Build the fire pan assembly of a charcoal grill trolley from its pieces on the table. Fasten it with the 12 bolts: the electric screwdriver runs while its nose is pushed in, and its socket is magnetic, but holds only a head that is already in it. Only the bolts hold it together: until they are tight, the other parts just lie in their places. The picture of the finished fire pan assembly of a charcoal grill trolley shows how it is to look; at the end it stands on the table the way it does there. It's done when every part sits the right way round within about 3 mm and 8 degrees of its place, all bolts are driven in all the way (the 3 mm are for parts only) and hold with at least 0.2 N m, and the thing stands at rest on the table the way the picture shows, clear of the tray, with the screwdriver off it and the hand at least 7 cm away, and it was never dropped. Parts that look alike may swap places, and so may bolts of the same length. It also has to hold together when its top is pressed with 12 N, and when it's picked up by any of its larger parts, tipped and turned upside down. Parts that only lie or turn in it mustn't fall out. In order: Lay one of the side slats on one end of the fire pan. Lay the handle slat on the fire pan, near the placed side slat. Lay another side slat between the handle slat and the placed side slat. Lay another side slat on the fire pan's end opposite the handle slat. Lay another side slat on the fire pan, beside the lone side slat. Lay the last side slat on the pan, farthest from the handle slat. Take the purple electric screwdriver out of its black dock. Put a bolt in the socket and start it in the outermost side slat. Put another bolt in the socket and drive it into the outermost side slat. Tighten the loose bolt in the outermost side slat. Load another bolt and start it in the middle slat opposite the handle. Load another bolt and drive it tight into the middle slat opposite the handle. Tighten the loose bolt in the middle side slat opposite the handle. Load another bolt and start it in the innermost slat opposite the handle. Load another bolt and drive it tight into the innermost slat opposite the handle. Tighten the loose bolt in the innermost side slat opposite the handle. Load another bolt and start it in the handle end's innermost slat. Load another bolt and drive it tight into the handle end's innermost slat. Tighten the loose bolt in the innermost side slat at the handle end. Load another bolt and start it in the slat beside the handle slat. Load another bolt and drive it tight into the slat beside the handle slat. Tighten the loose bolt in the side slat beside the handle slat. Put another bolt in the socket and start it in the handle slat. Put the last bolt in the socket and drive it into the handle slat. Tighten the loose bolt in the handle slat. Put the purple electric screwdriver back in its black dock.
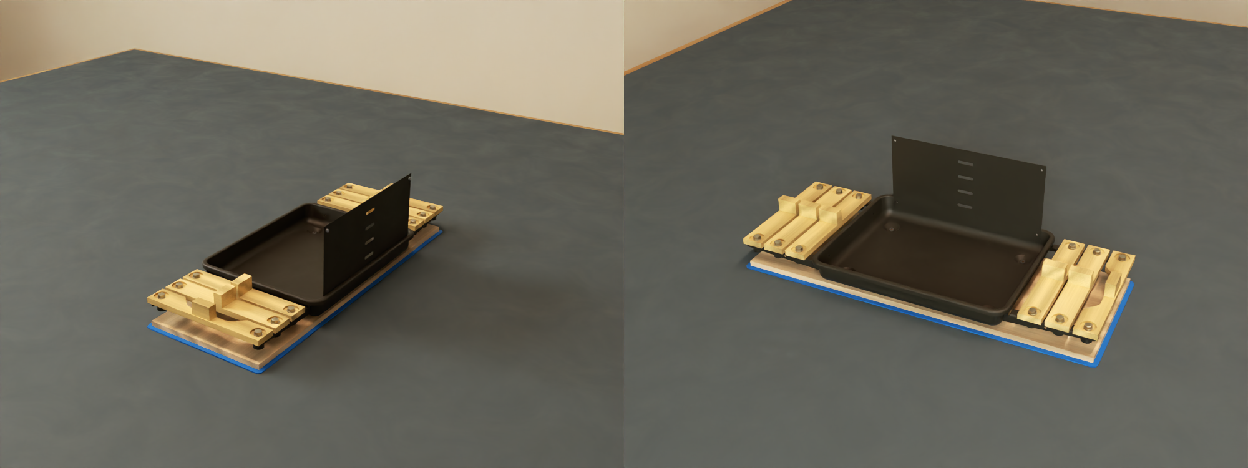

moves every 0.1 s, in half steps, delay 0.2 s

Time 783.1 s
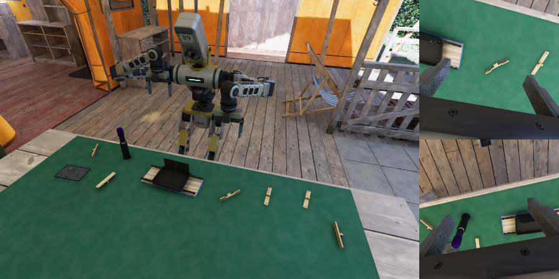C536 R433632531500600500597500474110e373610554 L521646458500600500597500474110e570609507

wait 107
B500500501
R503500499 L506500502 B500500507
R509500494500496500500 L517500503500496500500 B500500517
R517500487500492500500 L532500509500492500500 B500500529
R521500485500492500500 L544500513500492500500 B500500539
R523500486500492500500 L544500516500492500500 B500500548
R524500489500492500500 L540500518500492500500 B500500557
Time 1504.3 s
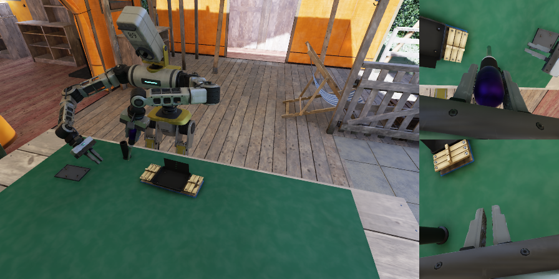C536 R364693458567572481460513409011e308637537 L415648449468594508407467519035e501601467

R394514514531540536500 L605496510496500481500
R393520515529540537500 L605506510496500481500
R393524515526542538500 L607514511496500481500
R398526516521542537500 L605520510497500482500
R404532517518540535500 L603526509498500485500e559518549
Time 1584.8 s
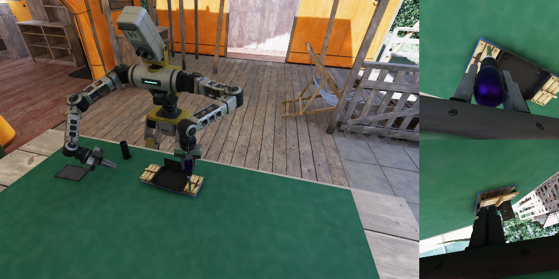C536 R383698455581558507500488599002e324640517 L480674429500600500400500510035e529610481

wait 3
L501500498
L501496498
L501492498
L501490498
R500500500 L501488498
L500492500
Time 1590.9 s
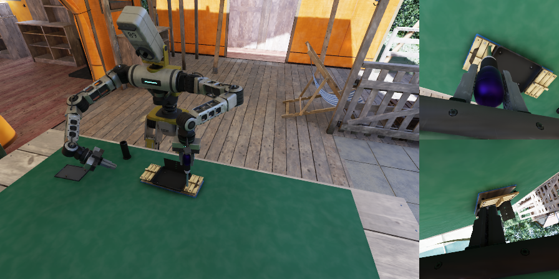C536 R383698455581558507500488599002e324641517 L478667429497600500400497509035e529608481

L400464527505500518500
L399470529504500517500
L398478530504500517500
L398482530504500517500e460490477
Re498492496 L401484530504500517500
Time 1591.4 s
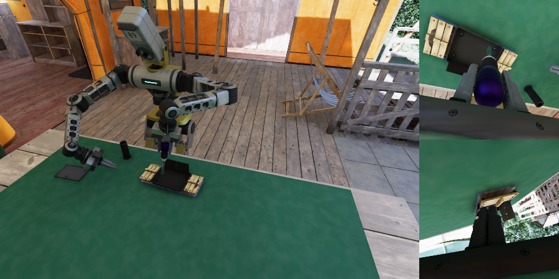C536 R383698455581558507500488599002e324641517 L450655437481598505402480509035e520604475

L402486528504500517500
L400492524504500517500
L399500521503500514500
L401510522503500514500
L411520522502500511500
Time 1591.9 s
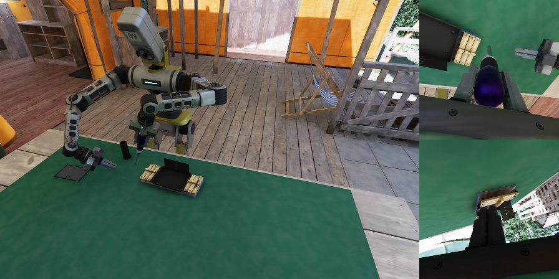C536 R383698455581558507500488599002e323640517 L423651445466594508407465508035e507603469

L433528517e452506486
L455530512
L474528507
L488522504
L494516501
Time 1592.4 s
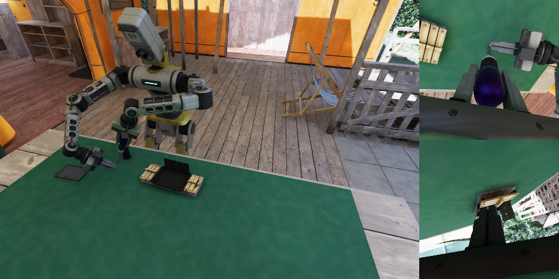C536 R383699455581558507500488599002e323640517 L402657450460591510409459507035e493605464

R500498500 L496508502
L497504501
L497504501
hold
L499502502
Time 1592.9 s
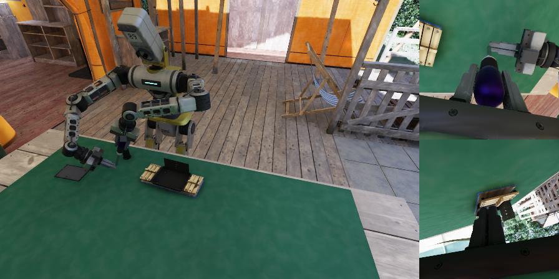C536 R383698455581558507500488599002e323640517 L399662451460591510409459507035e491607463

hold
hold
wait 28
L501502498
L502502497
L502504497500500500500
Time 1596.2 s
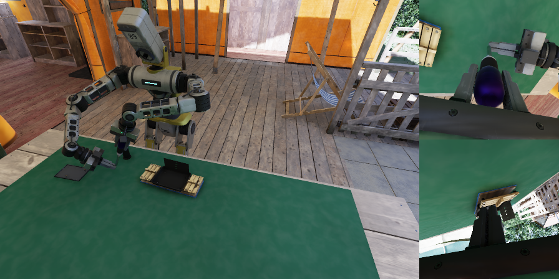C536 R383698455581558507500488599002e323640517 L399662451460591510409459507035e491607463

L500504496
L497504501
R500498500501500498500 L494504506
L492506505
L493508503
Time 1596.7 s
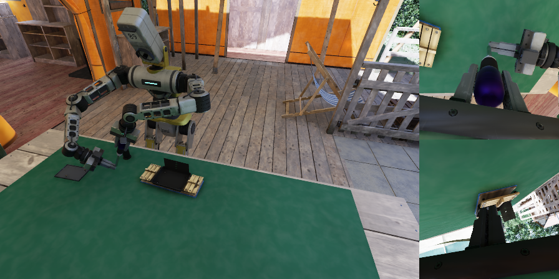C536 R383699455581559507500488599002e323640517 L399662450459591511409458507035e491608463

hold
L496506502
L496506502
hold
L497502501
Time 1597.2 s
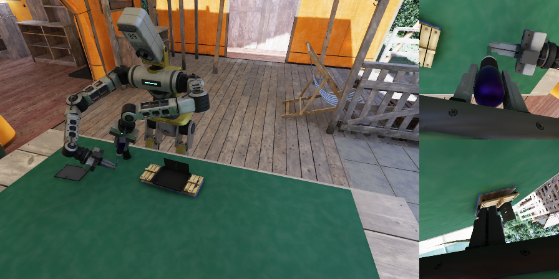C536 R382699455581559507500488599002e323640517 L398663451460591510409459507035e490607463

L500496500
hold
hold
hold
hold
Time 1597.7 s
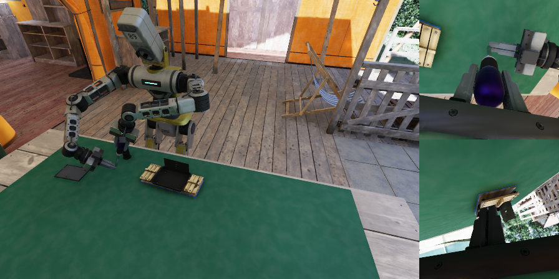C536 R383699455581559507500488599001e323640517 L398663451460591510409459507035e490607463

hold
hold
hold
hold
hold
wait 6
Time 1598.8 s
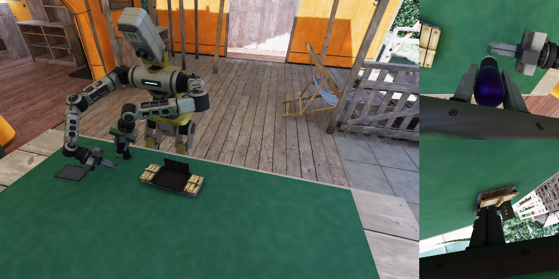C536 R383698455581558507500488599001e323640517 L398663451460591510409459507035e490607463

hold
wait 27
R502500501500500500518
hold
hold
hold
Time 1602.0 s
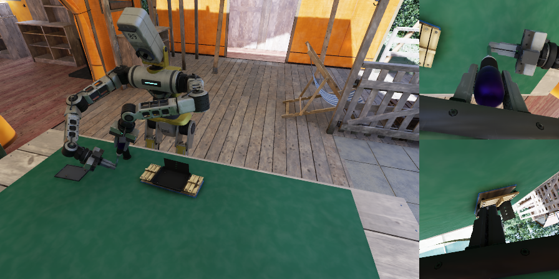C536 R383698455581558507500488599002e323640517 L398663451460591510409459507035e490607463

R496498500 L503492499
R482488498 L508480498
R466478497501502503500 L518466497
R453474496506506509500 L534458498498500496500
R440476498514512519491 L552458500496500491500
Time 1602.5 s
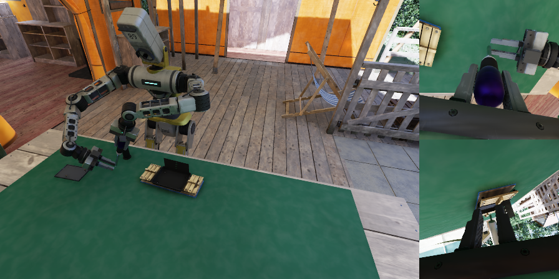C536 R381697455581558507500488599020e323639517 L399661451460591510409459507035e491607463

R420480499522522533500 L578466500497500486500
R404490503527532543500 L598478503498500485500
R396502503529540547500 L605488502498500485500e570484528
R395510505528544549500 L605494502496500483500
R394516504523546550500 L608500502496500483500
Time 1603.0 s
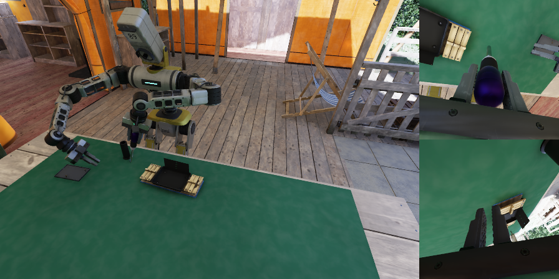C536 R359692455563577504526473593011e317628520 L419652451470595507405469508035e503601467

R392522505518548549500 L608504505496500483500
R395524505514550549500 L607504506498500485500
R397530506511550547500 L604508507497500486500
R399540507505550544500 L602514508497500486500
R410550507501542539500 L600520506498500485500
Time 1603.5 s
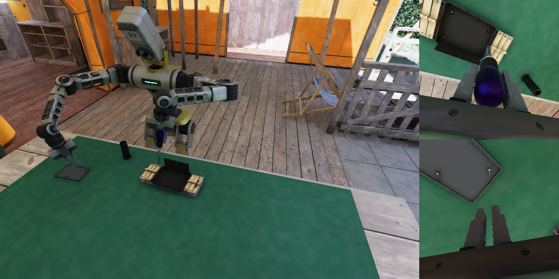C536 R330697457524597501574481564011e314617523 L448652451483599504402483509035e521601477

R437556505501526524500 L603524506498500485500
R465556504500512512500 L604530507497500486500
R485544502 L597538507496500488500
R496530500 L584544506498500489500
L559546504
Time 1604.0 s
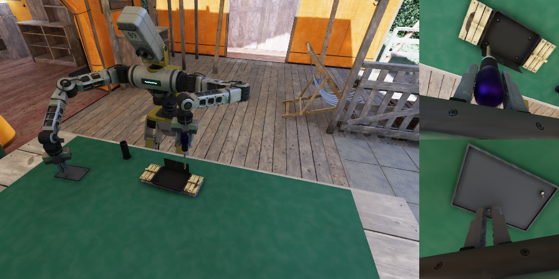C536 R313711458500600500591500541011e315620521 L476659453496600500401496509035e537608491

R500504500 L533542500
L514534500
L503524499
L498510499
hold
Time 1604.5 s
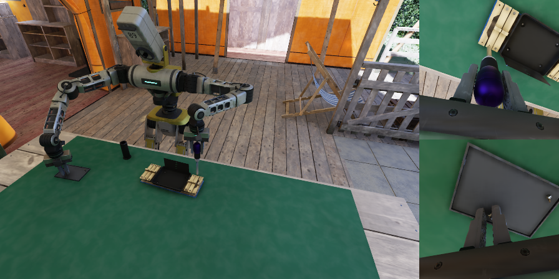C536 R312714458500600500591500541011e316622520 L488670453500600500400500509035e543613499

L500498500
hold
hold
hold
hold
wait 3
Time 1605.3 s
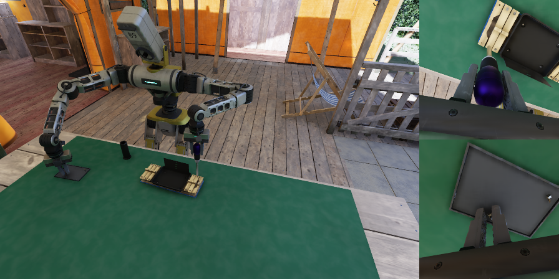C536 R312714458500600500591500541011e316622520 L487671453500600499400500509035e543614499

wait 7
L500500500
L499504502
hold
L500500500
L500502500
L498504499
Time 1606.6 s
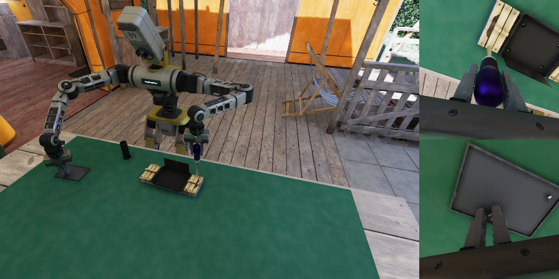C536 R312714458500600500591500541011e316622520 L487672453500600499400500509035e543614499

hold
L500500500
L502502501
hold
hold
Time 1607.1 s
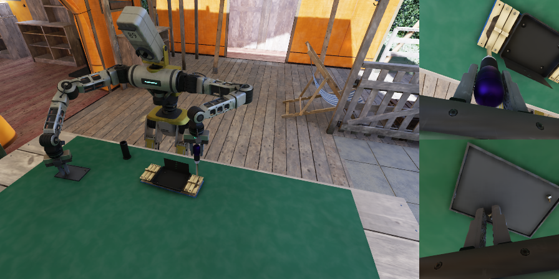C536 R312714458500600500591500541011e316622520 L487673453500600500400500509035e543614499

L500498500
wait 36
L500500500
L500502500
L500504500
L502502501
L503502499
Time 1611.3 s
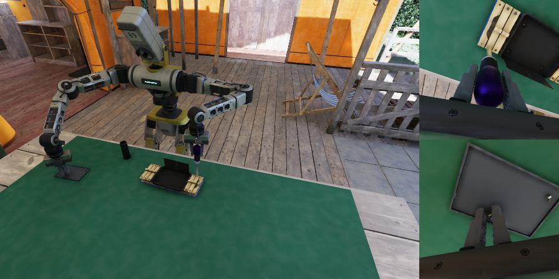C536 R312714458500600500591500541011e316622520 L487674453500600499400500509035e543614499

hold
hold
L500502500
L499502502
hold
hold
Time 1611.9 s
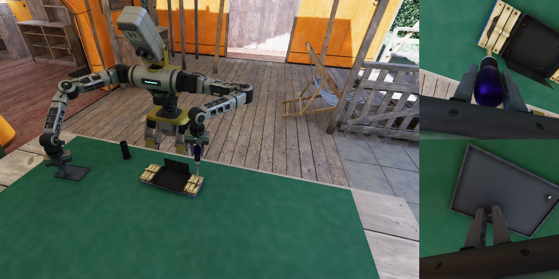C536 R312714458500600500591500541011e316622520 L488674453500600500400500509035e543614499

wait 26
R501506498 L500504500
R499510497501502498500 L500508500
R499510497 L500512500
R500510500 L500514500
hold
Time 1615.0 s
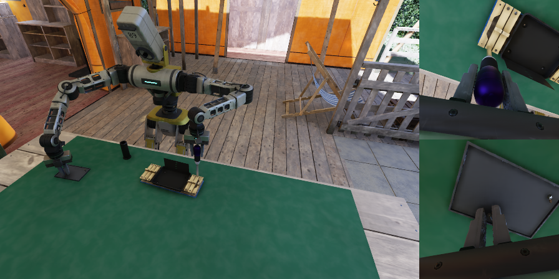C536 R312715458500600500591500541011e316623520 L487674453500600499400500509035e543614499

hold
R500500500499500502497
hold
hold
R499500497500500500497
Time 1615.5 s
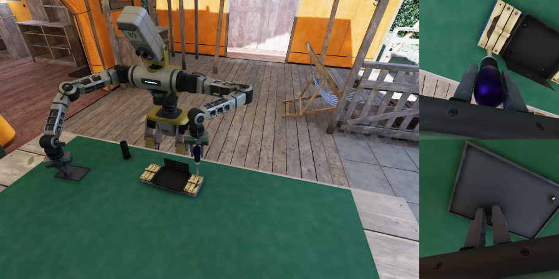C536 R312716458500600500591500541007e317624520 L487675453500600499400500509035e543614499

hold
R502498504 L500510500
R503498514
R504498519
R504500519
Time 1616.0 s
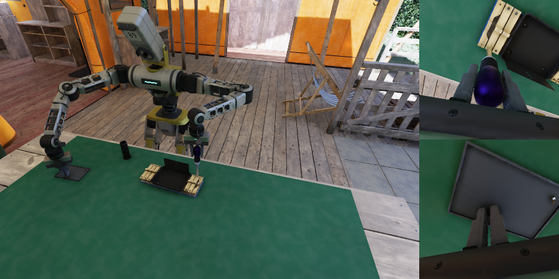C536 R312716458500600499591500541006e316624520 L487675453500600499400500509035e543614499

R503500514
R500500507503500499505
hold
R501502498500500500500 L501510498
hold
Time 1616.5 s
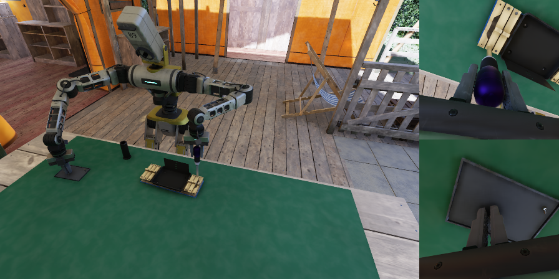C536 R313716462500600499591500541006e314622523 L487675453500600499400500509035e543614499

L500510500
hold
hold
R500500496
R505500489 L500510500
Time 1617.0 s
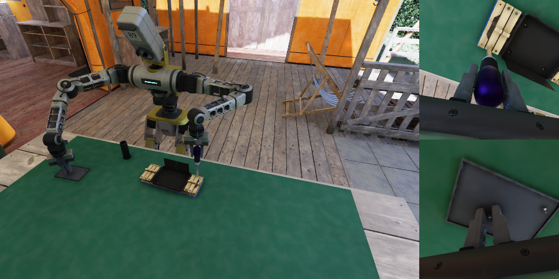C536 R313716462500600500591500541011e314622523 L487675453500600499400500509035e543614498

R508500484
R508500484
R507500485
R507500485 L502510501
R505502489
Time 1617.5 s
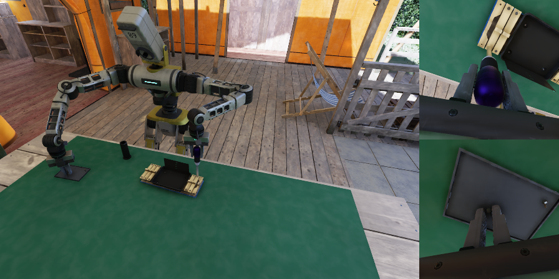C536 R314716460500600500591500541011e316623521 L487676453500600499400500509035e543614498

hold
L500510500
hold
hold
hold
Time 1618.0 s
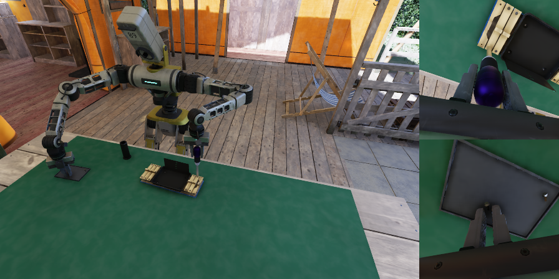C536 R315716458500600500591500541011e317624519 L487676453500600499400500509035e543614499

hold
hold
hold
hold
hold
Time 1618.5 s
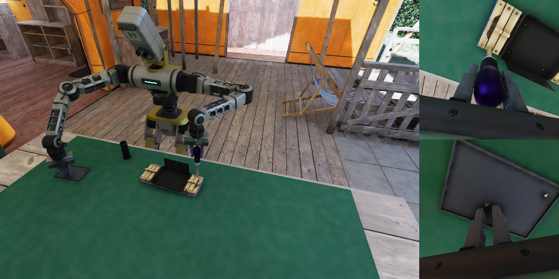C536 R315716457500600500591500541011e317624519 L487676453500600499400500509035e543614499

hold
L500506500
L500500500
L500496500500496500500
L500498500500490500500
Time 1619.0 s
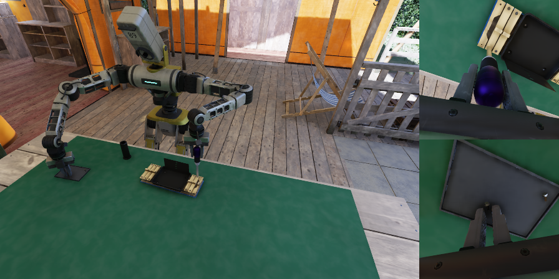C536 R315716457500600500591500541011e317624519 L487676453500600499400500509035e543614499

L500498500
L500494500500496500500
L500490500
L500488500
L500490500
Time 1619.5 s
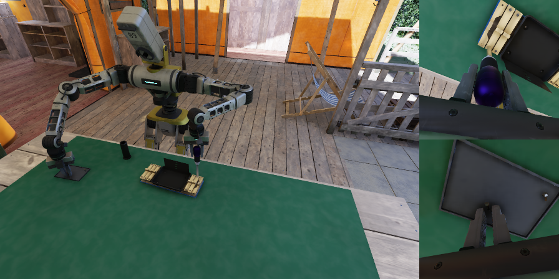C536 R315716457500600500591500541011e317624519 L487675453500600499400500504035e543614499

R500500500
hold
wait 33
L500494500
L500484500
R499502502 L498472496
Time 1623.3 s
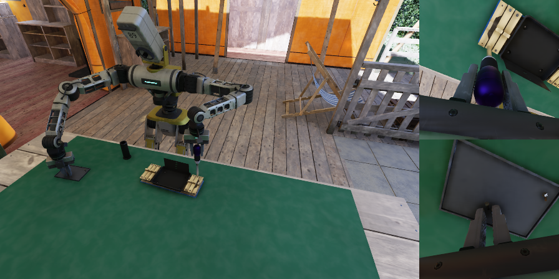C536 R315716457500600500591500541011e317623519 L487673453500600499400500504035e543614499

R499504502 L494462487e493484489
R500504500500498500496 L489462469
L479472444
R500502500500500500495 L473486426e457476444
R498500499 L475500420
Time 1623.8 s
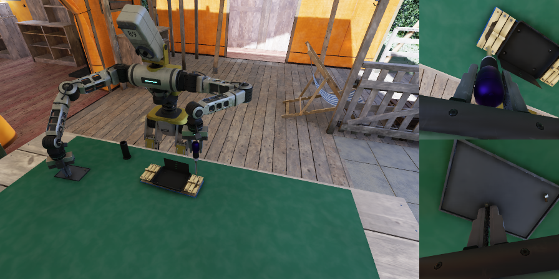C536 R315717458500600500591500541004e317623519 L486665448500600499400500504035e541611496

L479510425
L485526445
L491532469
L497528486
L499522497
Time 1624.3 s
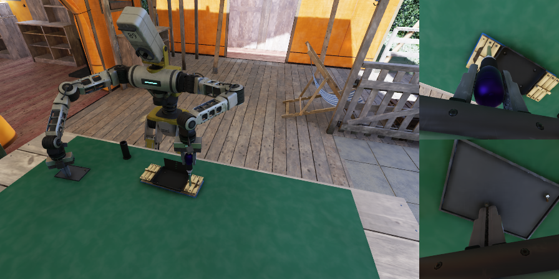C536 R315717457500600500591500541002e317624519 L480668430501600500400501504035e530608483

L500514500
L500508500
L500504500
L500504500
L500504500
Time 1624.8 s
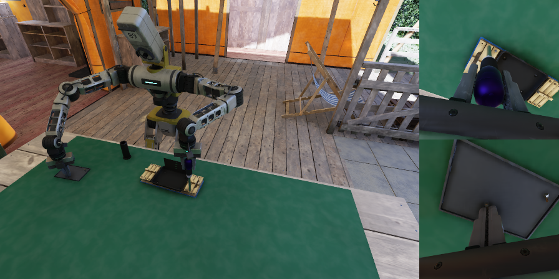C536 R315717457500600500591500541002e317624519 L479673429500600499400500504035e529609481

L500504500
hold
hold
hold
hold
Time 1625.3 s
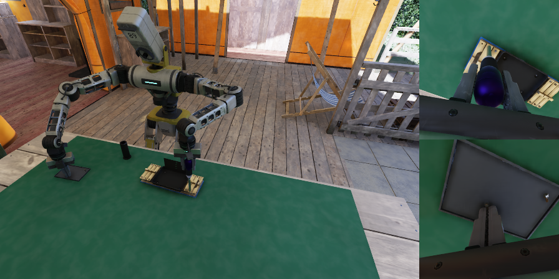C536 R315717457500600500591500541002e317624519 L479674429501600499400501504035e528610481

hold
hold
hold
hold
hold
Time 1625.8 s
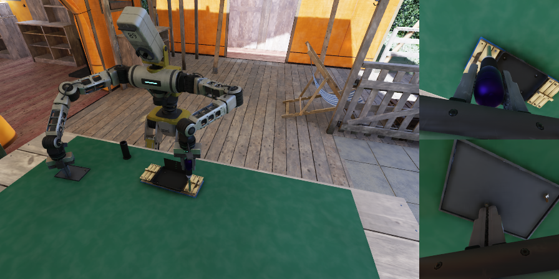C536 R315717457500600500591500541002e317624519 L479674429501600499400501504035e528610481

hold
hold
hold
hold
hold
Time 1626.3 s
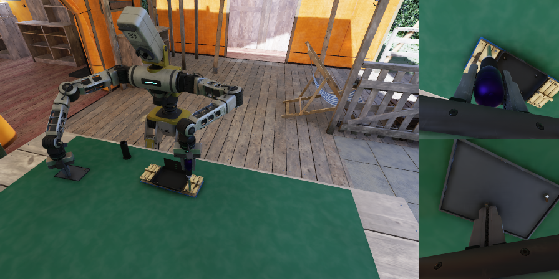C536 R315717457500600500591500541002e317624519 L479674429501600499400501504035e528610481

hold
hold
hold
hold
hold
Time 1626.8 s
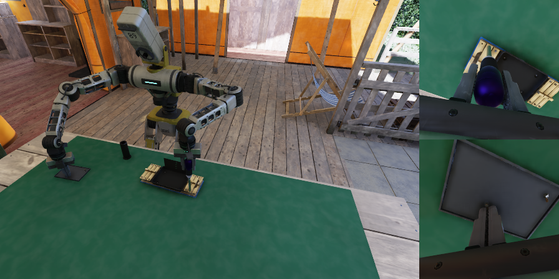C536 R315717457500600500591500541002e317624519 L479674429501600499400501504035e528610481

hold
hold
hold
hold
hold
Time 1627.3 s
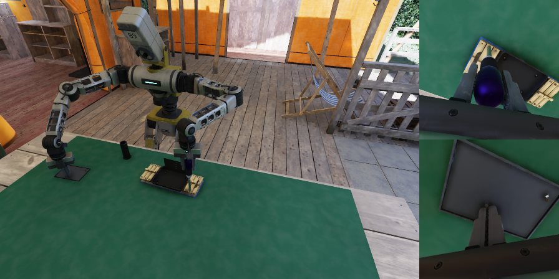C536 R315717457500600500591500541002e317624519 L479674429501600499400501504035e528610481

hold
hold
hold
hold
hold
hold
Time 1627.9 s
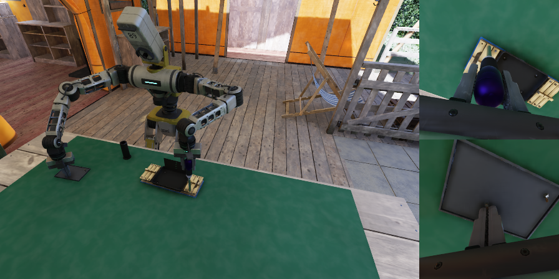C536 R315717457500600500591500541002e317624519 L479674429501600499400501504035e528610481

hold
hold
hold
hold
hold
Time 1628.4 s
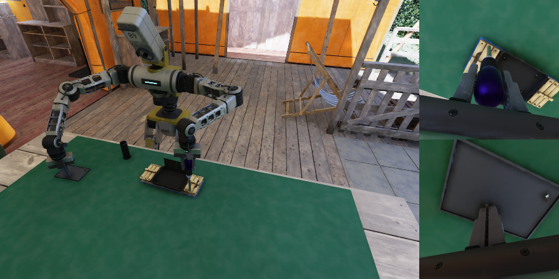C536 R315717457500600500591500541002e317624519 L479674429501600499400501504035e528610481

hold
hold
hold
hold
hold
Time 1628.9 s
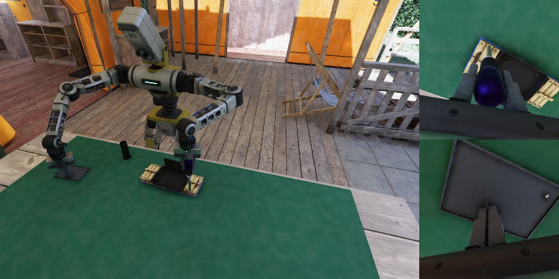C536 R315717457500600500591500541002e317624519 L479674429501600499400501504035e528610481

hold
hold
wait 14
R500498500
R500484500500498500500 L501504503
R500470500499492497500 L500504504
